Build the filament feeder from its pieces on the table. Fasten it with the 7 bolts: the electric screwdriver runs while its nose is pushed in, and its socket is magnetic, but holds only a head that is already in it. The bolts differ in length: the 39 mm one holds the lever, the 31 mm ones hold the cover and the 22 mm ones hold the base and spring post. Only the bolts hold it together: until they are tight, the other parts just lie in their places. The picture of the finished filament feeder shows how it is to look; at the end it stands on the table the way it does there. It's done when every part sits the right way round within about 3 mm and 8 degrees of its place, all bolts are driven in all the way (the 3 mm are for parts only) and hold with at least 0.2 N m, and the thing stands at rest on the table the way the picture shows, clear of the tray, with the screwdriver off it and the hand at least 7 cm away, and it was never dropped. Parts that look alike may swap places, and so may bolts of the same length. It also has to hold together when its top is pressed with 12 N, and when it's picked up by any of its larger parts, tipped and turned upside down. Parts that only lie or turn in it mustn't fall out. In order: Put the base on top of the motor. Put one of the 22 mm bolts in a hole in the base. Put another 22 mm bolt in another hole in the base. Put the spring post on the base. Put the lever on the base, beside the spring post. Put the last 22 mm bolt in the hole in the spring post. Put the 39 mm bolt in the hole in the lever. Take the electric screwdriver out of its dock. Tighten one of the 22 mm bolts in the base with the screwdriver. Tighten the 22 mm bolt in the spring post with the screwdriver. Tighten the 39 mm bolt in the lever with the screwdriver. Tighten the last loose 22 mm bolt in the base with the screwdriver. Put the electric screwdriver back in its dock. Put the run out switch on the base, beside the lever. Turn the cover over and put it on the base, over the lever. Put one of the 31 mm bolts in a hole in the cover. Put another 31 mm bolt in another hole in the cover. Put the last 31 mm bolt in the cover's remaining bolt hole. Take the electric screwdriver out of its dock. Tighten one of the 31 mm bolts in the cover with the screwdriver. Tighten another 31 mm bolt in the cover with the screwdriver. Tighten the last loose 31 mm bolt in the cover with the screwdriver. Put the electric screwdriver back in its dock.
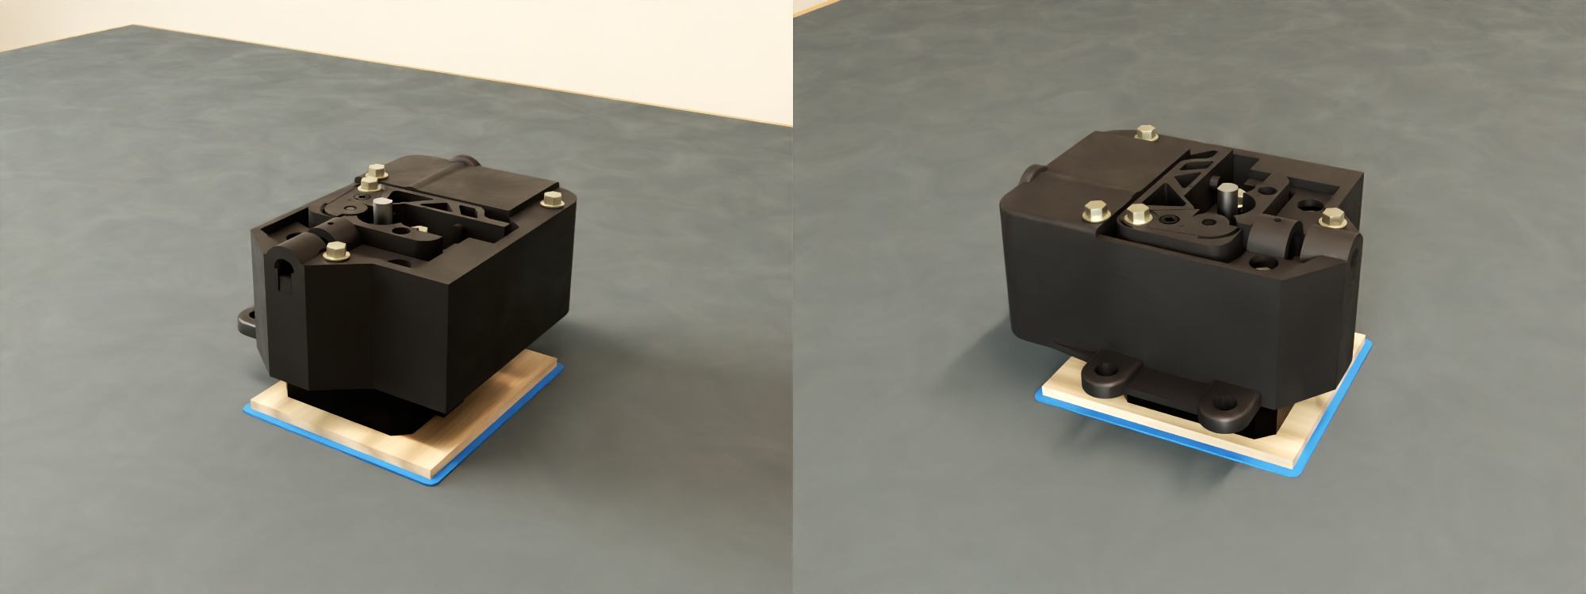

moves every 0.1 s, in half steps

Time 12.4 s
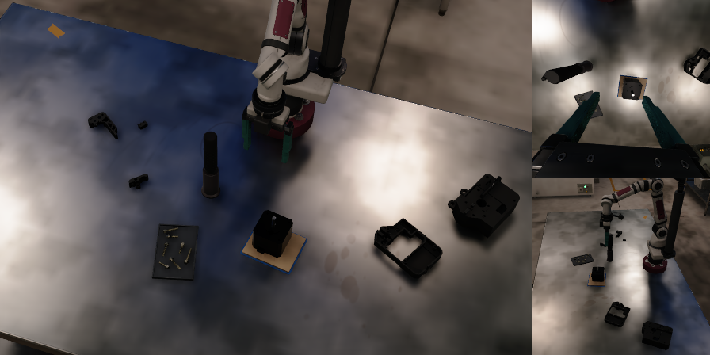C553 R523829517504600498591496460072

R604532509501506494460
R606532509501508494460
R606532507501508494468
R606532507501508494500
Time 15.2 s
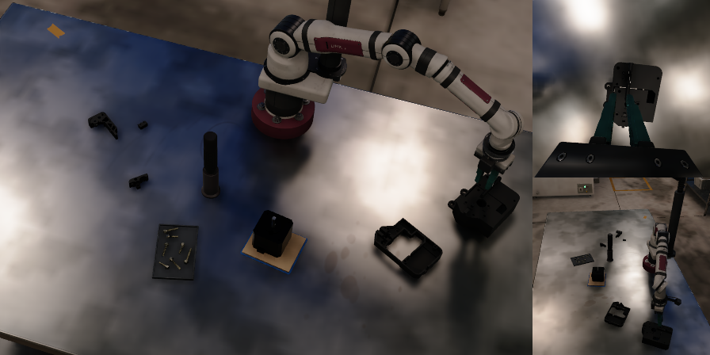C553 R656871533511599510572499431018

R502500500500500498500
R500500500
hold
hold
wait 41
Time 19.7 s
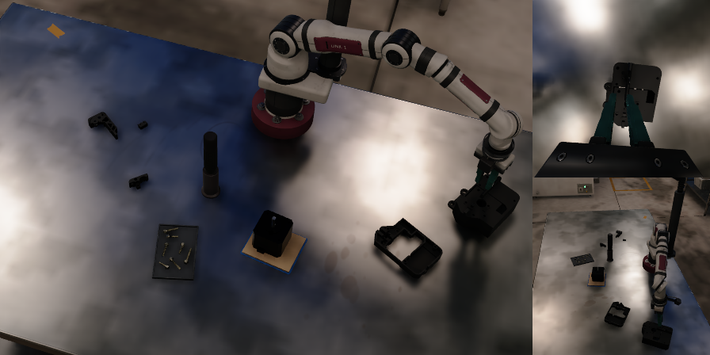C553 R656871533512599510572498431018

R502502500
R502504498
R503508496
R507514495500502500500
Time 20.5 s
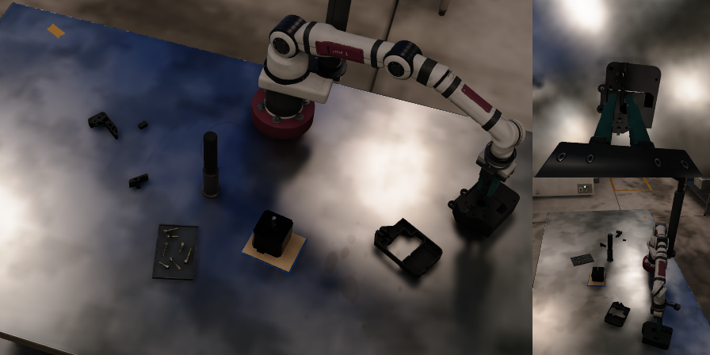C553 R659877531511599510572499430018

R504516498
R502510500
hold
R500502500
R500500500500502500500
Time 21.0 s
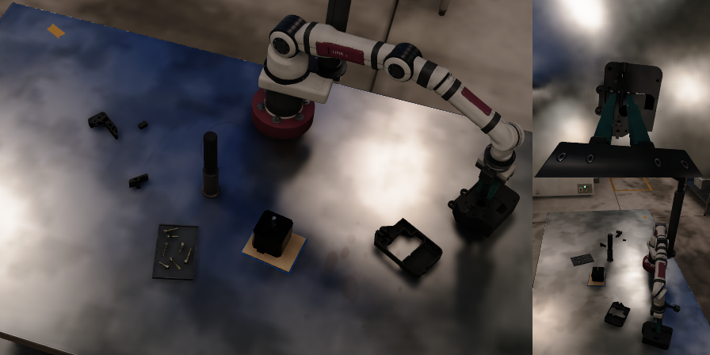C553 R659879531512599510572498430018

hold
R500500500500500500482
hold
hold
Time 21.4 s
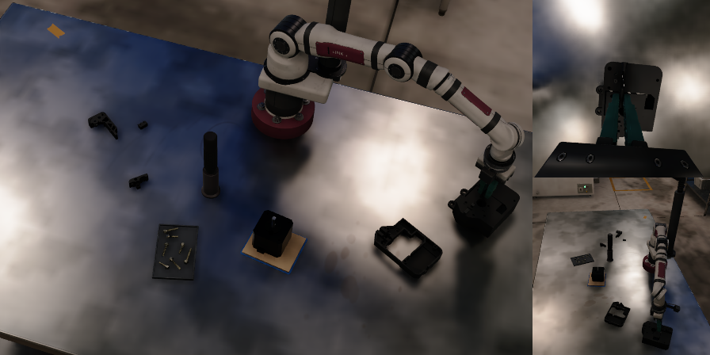C553 R659879531512599510571498430007

hold
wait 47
R500496500
R500490500
R496484500500502500500
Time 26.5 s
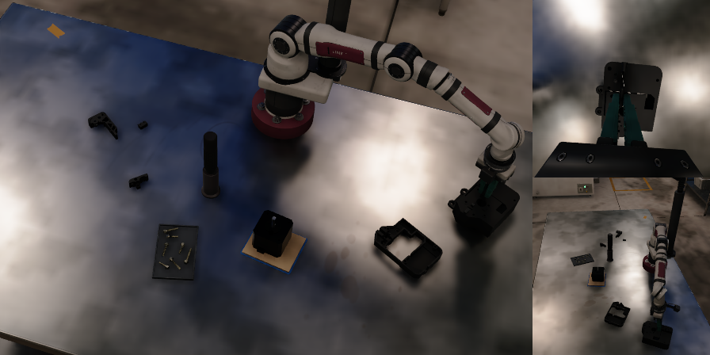C553 R659878531512599510571499430007

R488478499500506500500
R476474499500510500500
R462474499498516500500
R443476497498526502500
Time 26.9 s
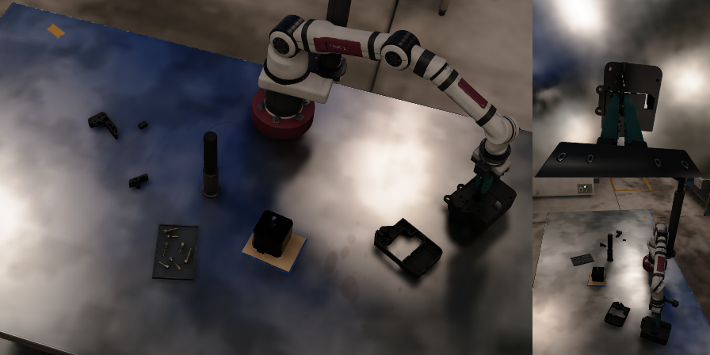C553 R654873531513599508566498424007

R425474495500532502500
R411472495500538502500
R402470492500542504500
R398470492500544504500
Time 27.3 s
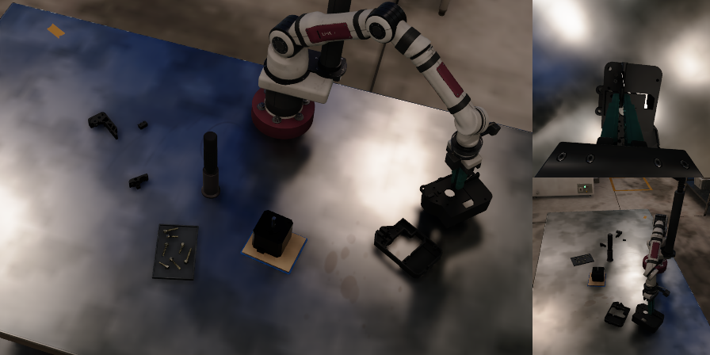C553 R636868530515599504542497409007

R399470494500544502500
R399470494500544502500
R399470494502544504500
R399470494502544504500
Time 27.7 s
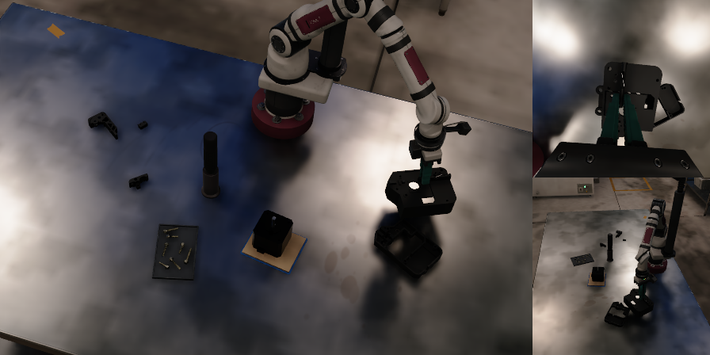C553 R614861528515599500510498401007

R401470494500544502500
R399470494500544502500
R398472492500544502500
R408474493500540502500
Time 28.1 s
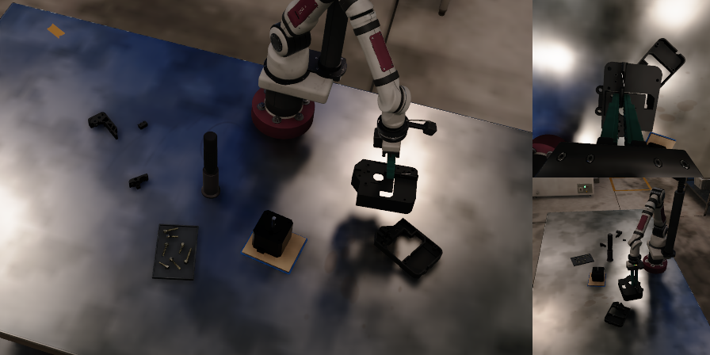C553 R593855527515599495477498403007

R421478496500534502500
R441484497500526504500
R461488497500516502500
R479494496500508502500
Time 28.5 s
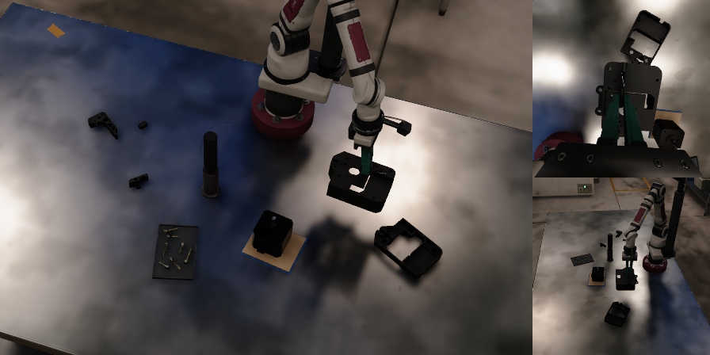C553 R580851526514599492459499409007

hold
hold
hold
hold
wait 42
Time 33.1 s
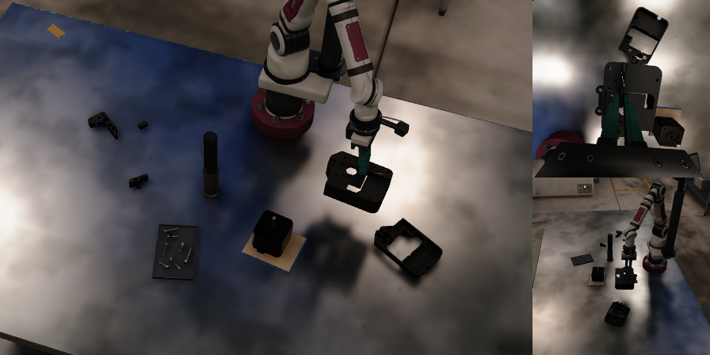C553 R579851526513599492458498409007

R494494497
R483490494
R468484484
R450480474
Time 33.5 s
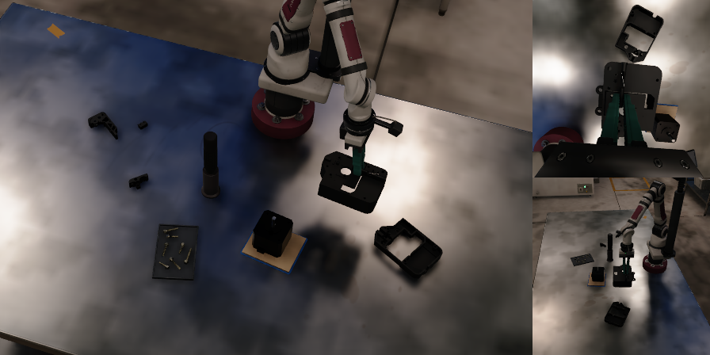C553 R574849523513599492458499409007

R435478464
R422480455
R414488452500502504500
R411494450
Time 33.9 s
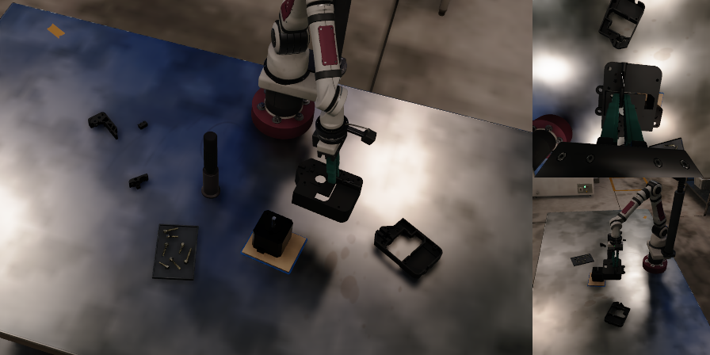C553 R558845514513599493457499410007

R411504450
R413512450
R420522455
R431532462
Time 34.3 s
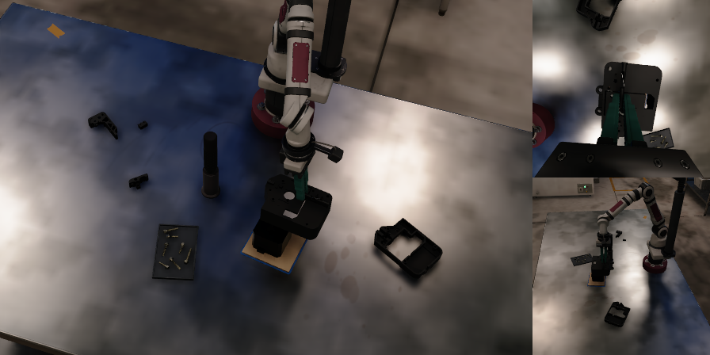C553 R540849503513599493457499410007

R448542470
R467548478496502500500
R482548488
R494546497
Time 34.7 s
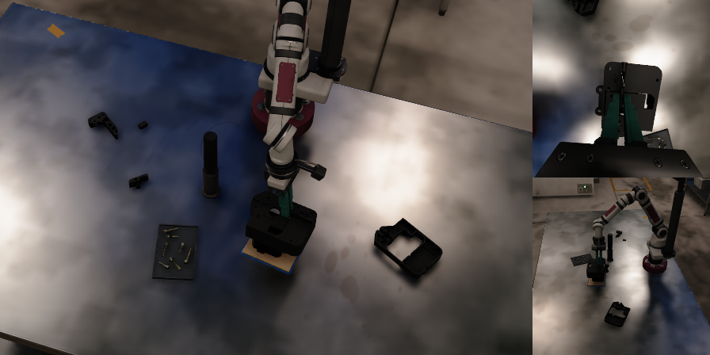C553 R534859499513599491456498410007

R498540498
R500534500
R502526500
R502520500
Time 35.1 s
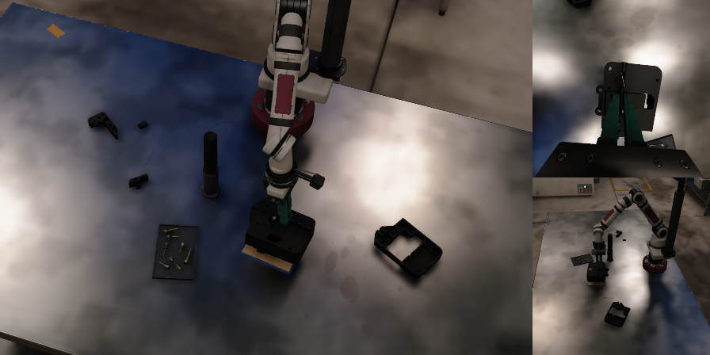C553 R534866499513599491456498410007

R502514500
R500508500
R500504498
hold
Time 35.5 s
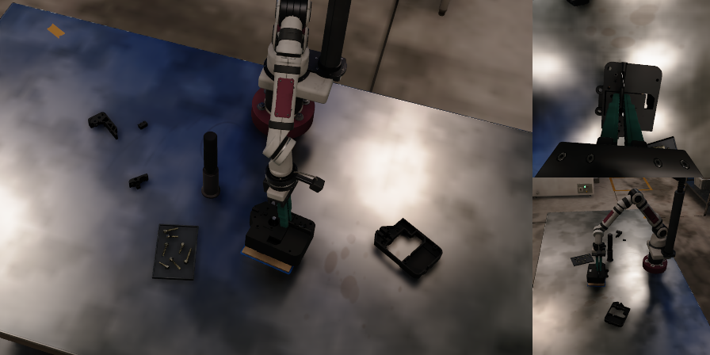C553 R534868499513599491456498410007

hold
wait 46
R498500500500498500500
R498502500
R498504500
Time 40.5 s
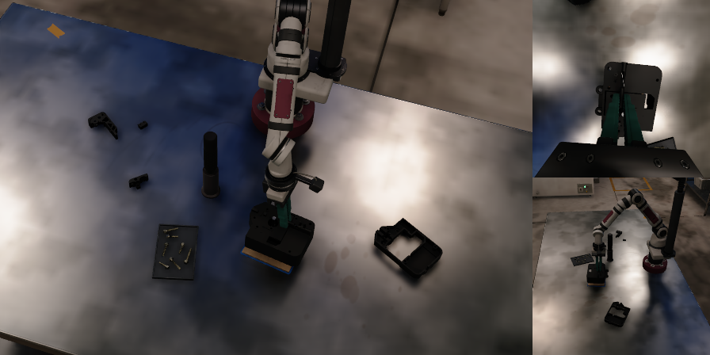C553 R534868499513599491457498410007

R500504500
R500504500
R500504500
R500504500
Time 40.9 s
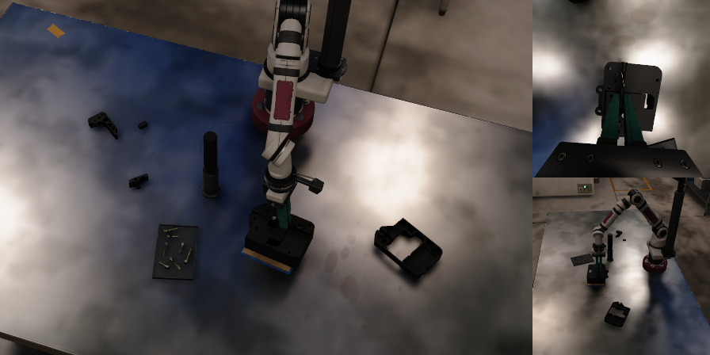C553 R534870499513599491457498410007

R500504500
R498504502
R498504502
R500506500
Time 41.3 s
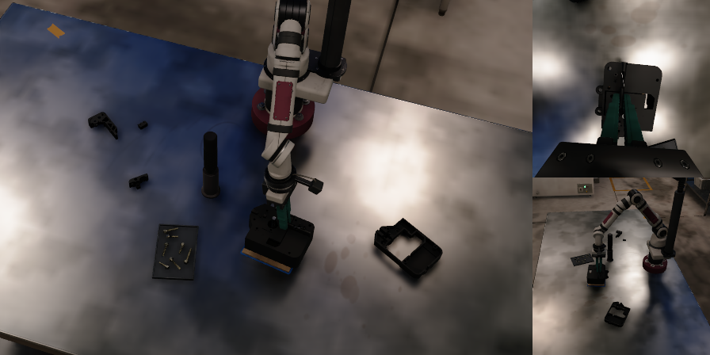C553 R534870499513599491457497410007

R500508500
R500498500
hold
hold
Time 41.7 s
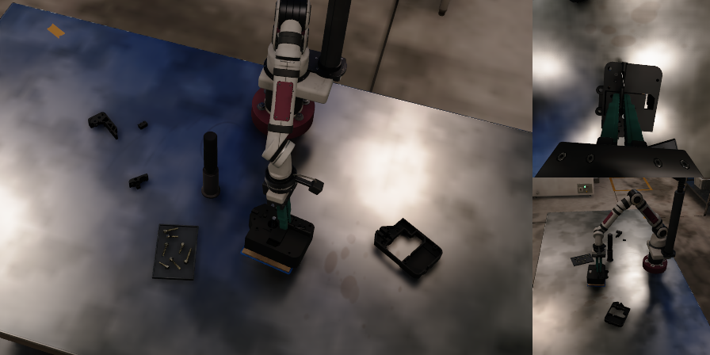C553 R534870499513599491457498410007

hold
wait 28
R500502498502500498500
hold
R500504498
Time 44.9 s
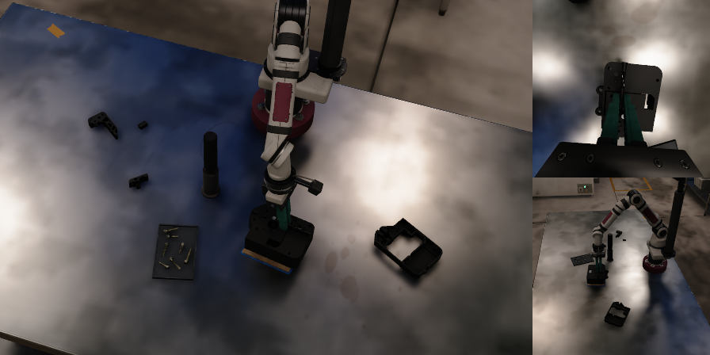C553 R534870499514599492457499410007

R500504500
R500504504
R503504506
hold
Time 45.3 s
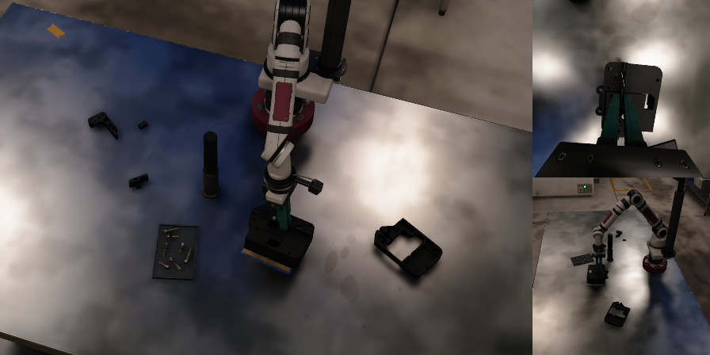C553 R534870499513599491457498410007

R500502502
R498502500
R496504499
hold
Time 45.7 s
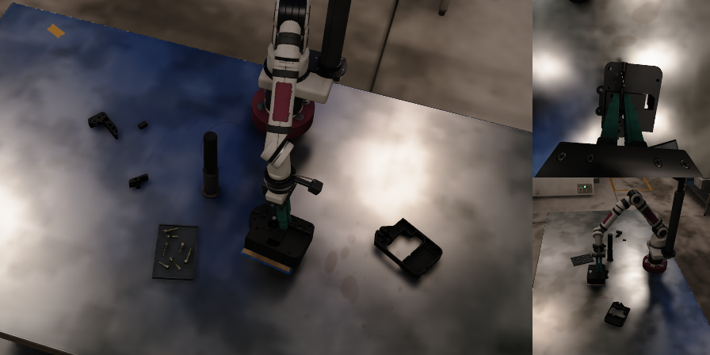C553 R534870499514599492457499410007

R498502500
R500502500
R502502500
R500502500
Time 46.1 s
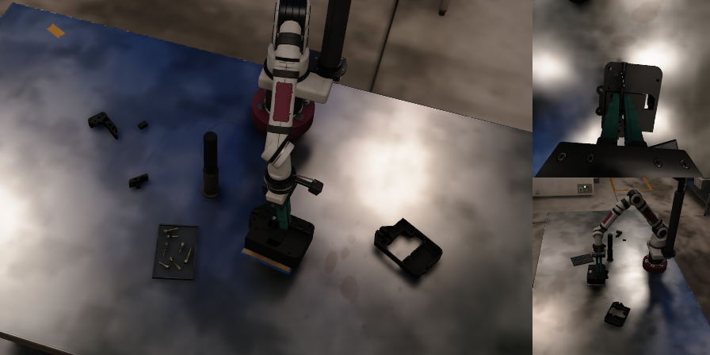C553 R534870499513599492457498410007

R498502502
R498502500
R500502500
hold
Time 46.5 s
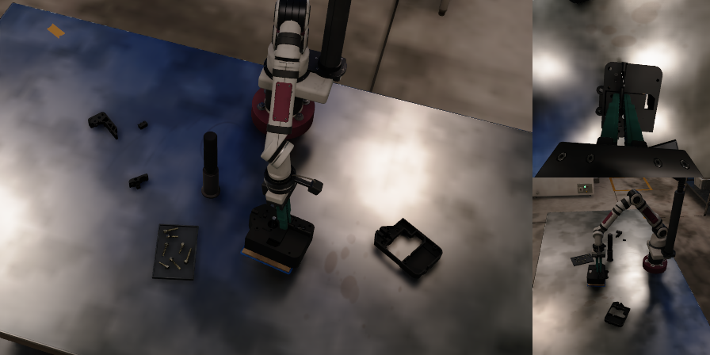C553 R534870499514599492457499410007

hold
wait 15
R500504498502500498500
R498504498504500498500
R498502498
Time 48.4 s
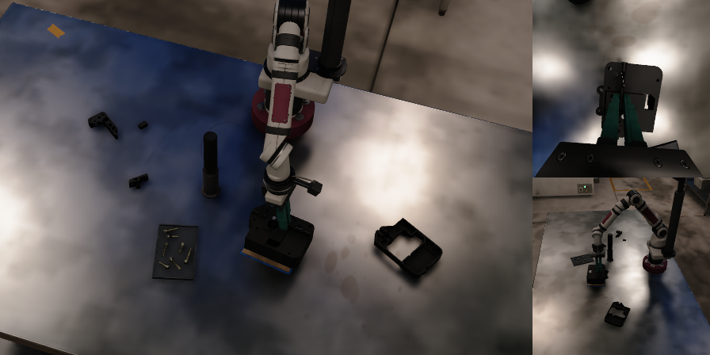C553 R534870499515599493457500410007

hold
R500502502500500500500
R502502504
hold
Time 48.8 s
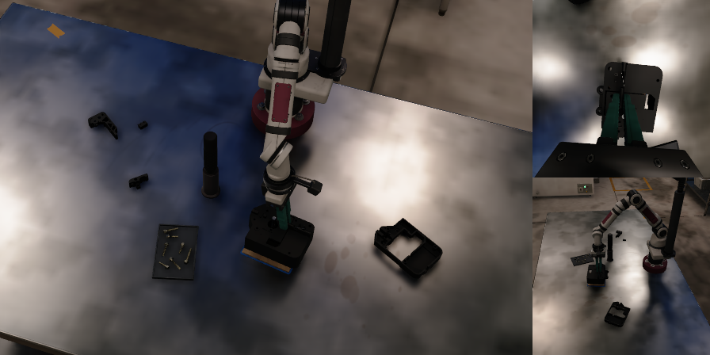C553 R534870499514599493457500410007

hold
R498502500
R496502500
hold
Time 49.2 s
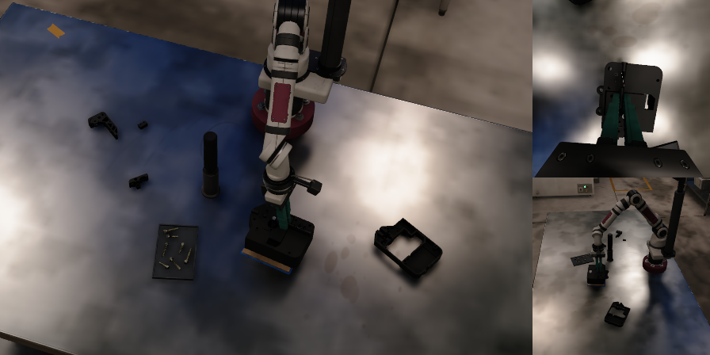C553 R534870499515599493457500410007

hold
R500502498
hold
R500502500
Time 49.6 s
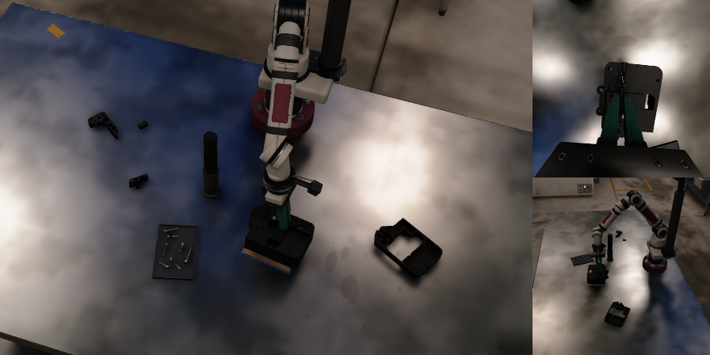C553 R534870499514599493457500410007

R498502502
hold
R500502500
hold
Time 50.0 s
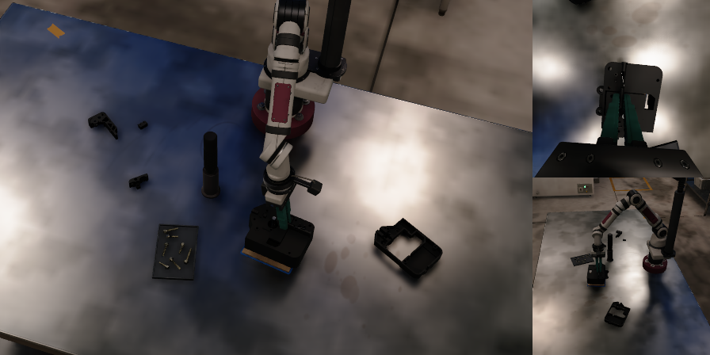C553 R534870499514599493457500410007

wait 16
R500500500
hold
hold
R500502500502500498500
R500504500
R500506500
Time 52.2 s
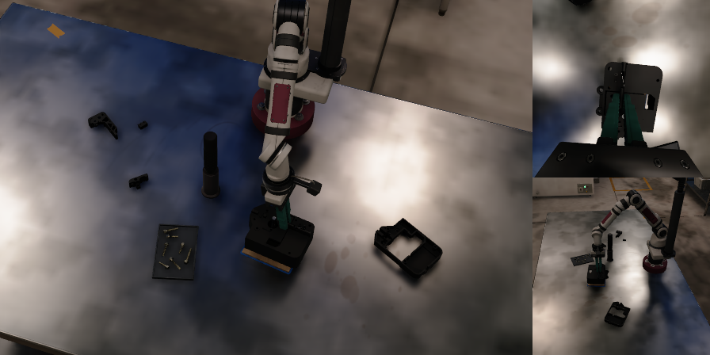C553 R534870499515599494457501410007

R500498500500500500500
hold
hold
hold
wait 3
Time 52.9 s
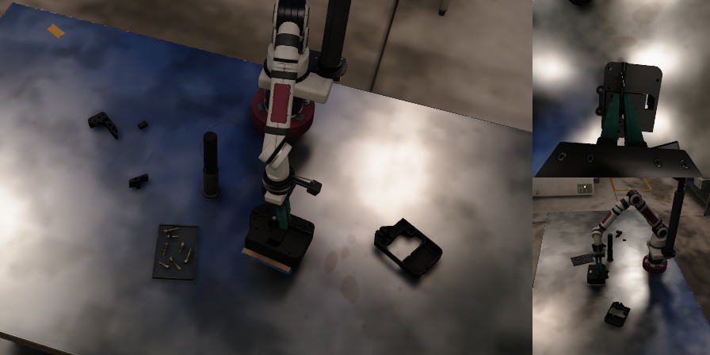C553 R534870499515599494457501410007

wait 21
R500500500
R500502500
R502502498498502500500
R502504498
R500502500
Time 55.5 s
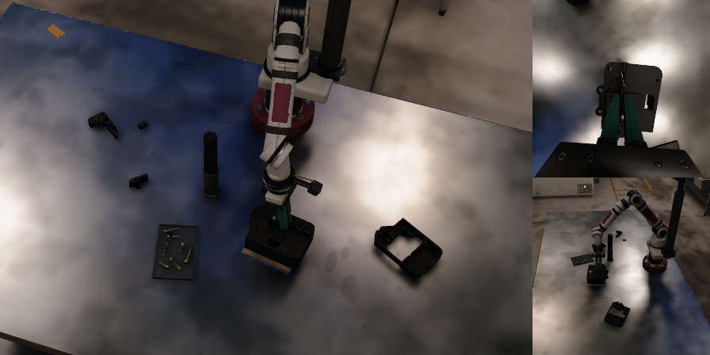C553 R534870499515599493456500410007

R498502502
R499502504
R499502504500500500500
hold
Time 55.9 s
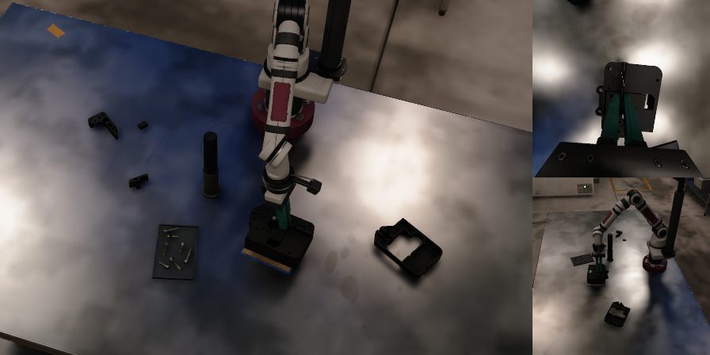C553 R534870499515598492457499410007

R498502500
R498504498
hold
R500502500
R500502502
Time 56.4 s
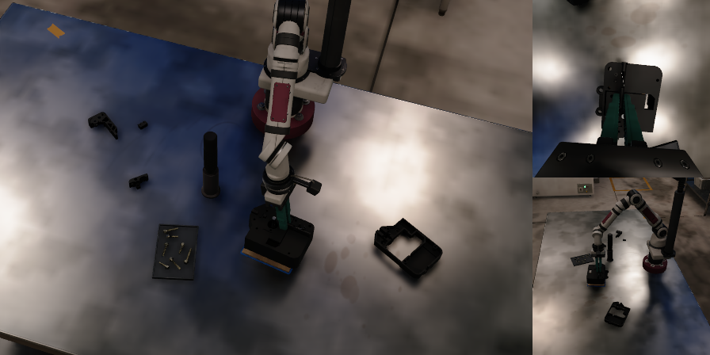C553 R534870499515599492456500410007

R502502504
R500502502
R498502500
hold
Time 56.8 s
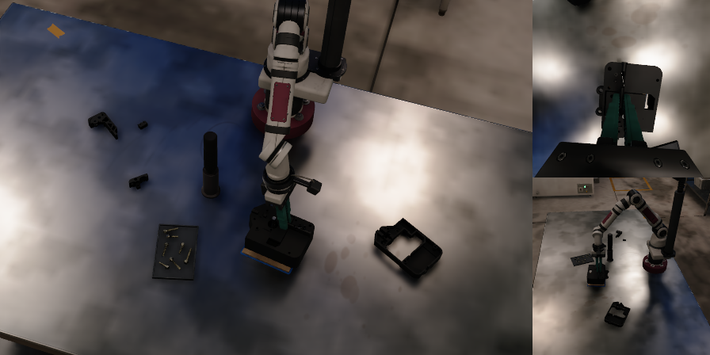C553 R534870499515599492457500410007

hold
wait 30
R498502498502500500500
hold
hold
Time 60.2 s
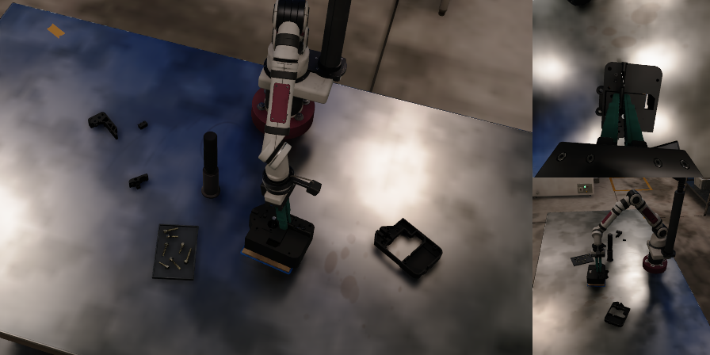C553 R534870499515599493457500410007

R500502500
R502502502
R502502504
hold
R500500502
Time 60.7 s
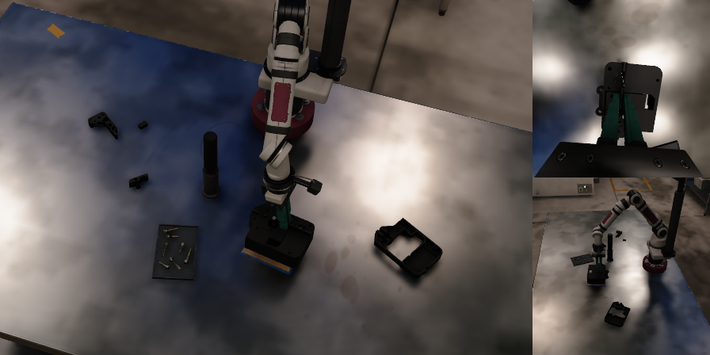C553 R534870499515599493457500410007

R496502499
hold
hold
R498502500
R500502500
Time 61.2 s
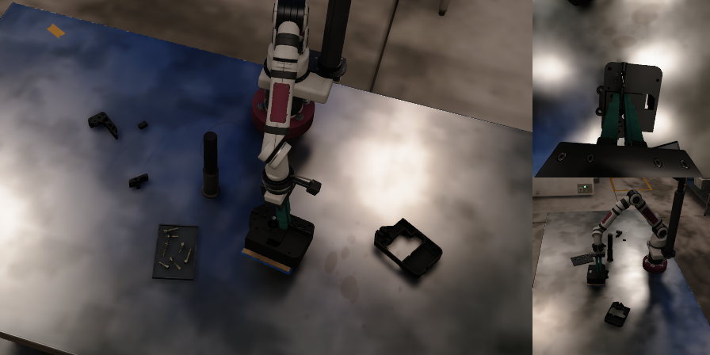C553 R534870499516598493457500410007

hold
R500500502
R498500502
R498502500
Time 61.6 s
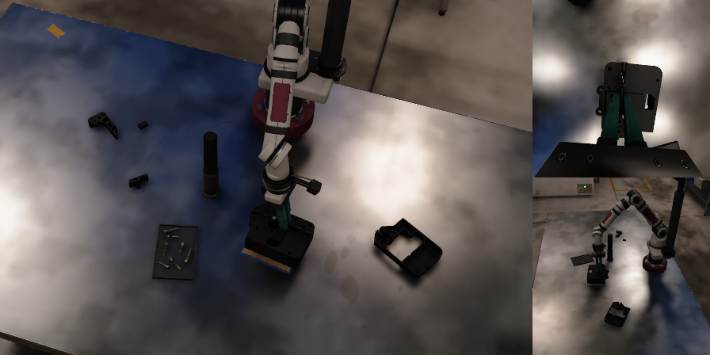C553 R534870499516599493457500410007

hold
hold
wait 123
R500502500
hold
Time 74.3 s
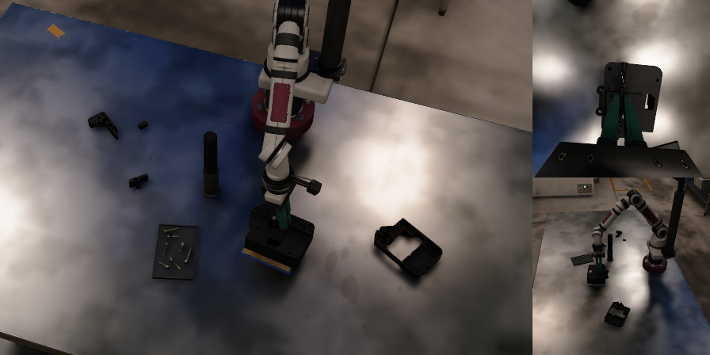C553 R534870499515599493457500410007

R500500502
hold
R500502502
hold
R500506502
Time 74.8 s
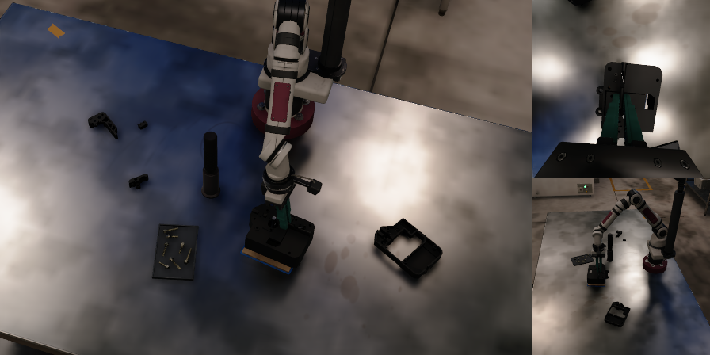C553 R534870500515599493457500410007

R500508502
R500498500500500500500
hold
hold
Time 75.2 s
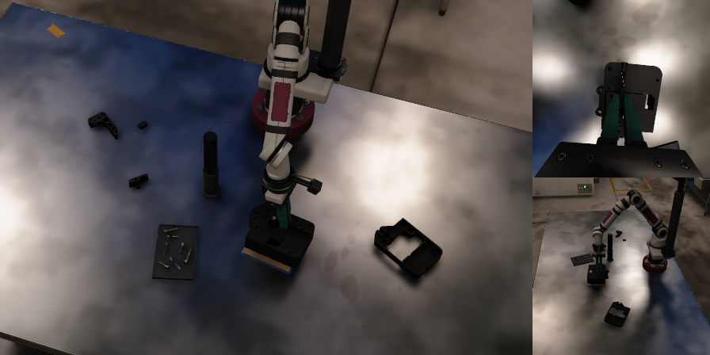C553 R534870500515599493457500410007

hold
hold
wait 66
R500498502
hold
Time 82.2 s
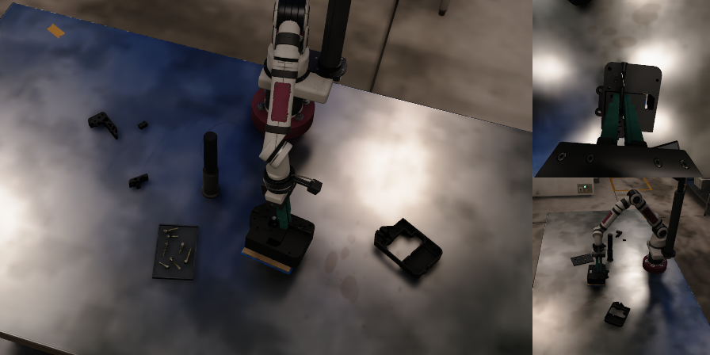C553 R534870500515599492457500410007

R500498502500502498500
R500500502
R500502502500500500500
R500504502
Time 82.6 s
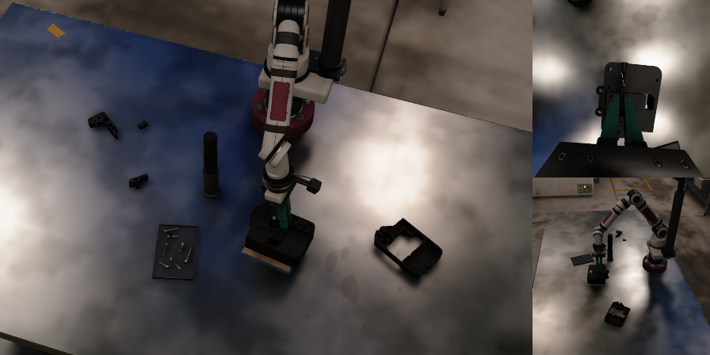C553 R535870500516598492456499410007

R500506502
R500508502
R500498500500500500500
hold
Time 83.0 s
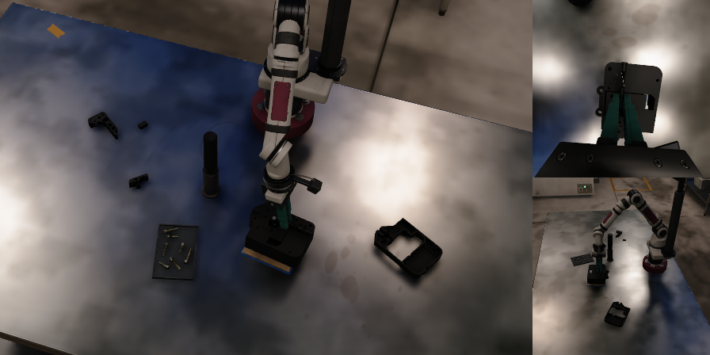C553 R535870500516598492457499410007

hold
hold
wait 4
R500500502
hold
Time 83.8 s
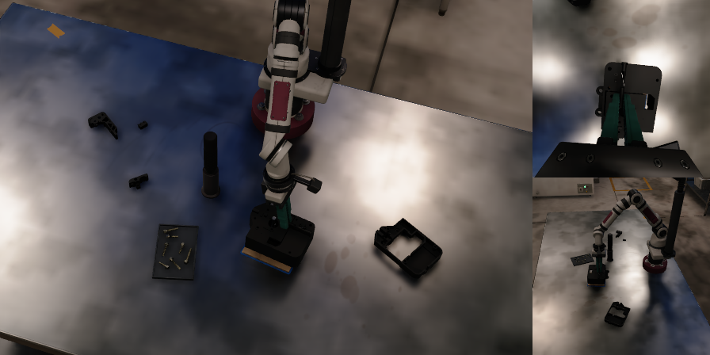C553 R535870500516598491457499410007

hold
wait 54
R500498502502500500533
R500500502
hold
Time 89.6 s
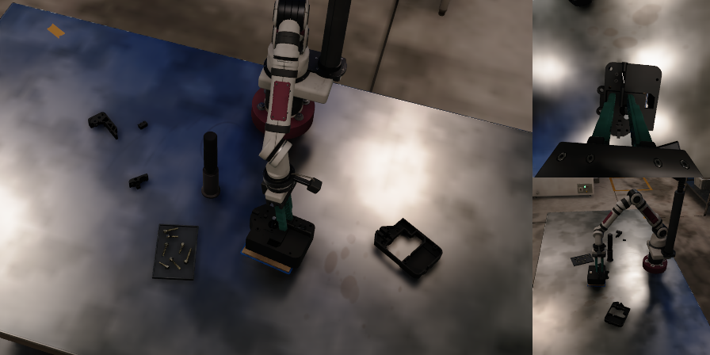C553 R535870500516598492457500410028

hold
hold
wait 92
R498498500
R498494500
